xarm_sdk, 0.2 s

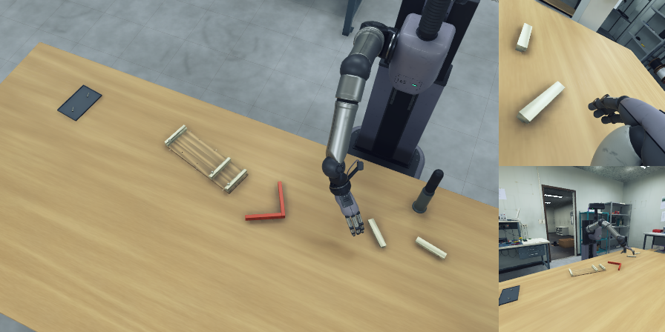R 603 -6 61, -14 15 -98, 74 68 0, 81, tips 12 -23 96, 18 102 97, 4 102 98, -11 103 95. Base. Camera 1413 28 1552, -48 -23 -85, -43 90 -1
arm.set_servo_cartesian([602.6, -5.7, 60.8, -180.0, -12.1, 132.6])
arm.set_gripper_position(850)
arm.move_thumb(12.5, -23.2, 96.3)
arm.move_index(17.7, 101.6, 96.6)
arm.move_middle(3.5, 101.8, 97.8)
arm.move_ring(-10.7, 102.5, 94.5)
base.move(0.0, 0.0, 0.0)

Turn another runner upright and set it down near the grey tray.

arm.set_servo_cartesian([602.7, -5.9, 60.7, -180.0, -12.2, 132.6])
arm.move_thumb(13.1, -23.1, 96.4)
arm.move_index(17.7, 101.6, 96.5)
arm.move_middle(3.6, 101.2, 98.1)
arm.move_ring(-10.6, 102.7, 94.4)
base.move(-0.5, 41.3, 0.1)
